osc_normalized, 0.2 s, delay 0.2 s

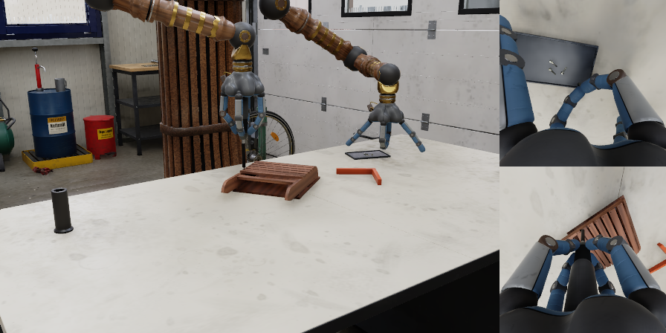R 547 -215 945, -1 0 -100, 70 71 -1, 23, tips 0 -21 178, 21 -1 178, 0 21 178, -21 0 179. L 550 425 789, 0 0 -100, -54 84 0, 0, tips 0 8 162, 140 0 163, 1 -7 162, -138 0 164. Base. Camera 1903 -1074 1266, -81 53 -27, 55 84 -2

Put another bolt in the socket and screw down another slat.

[0.001, -0.007, -0.016, 0.000, 0.000, 0.000, 0.92, 0.000, 0.000, 0.000, 0.000, 0.000, 0.000, 0.000, 0.000, 0.000, 0.000, 0.000, 0.000, -0.004, 0.000, 0.058, -0.030, -0.004, 0.028, 1.00, 0.000, 0.000, 0.000, 0.000, 0.000, 0.000, 0.000, 0.000, 0.000, 0.000, 0.000, 0.000, 0.000, 0.000, 0.000]
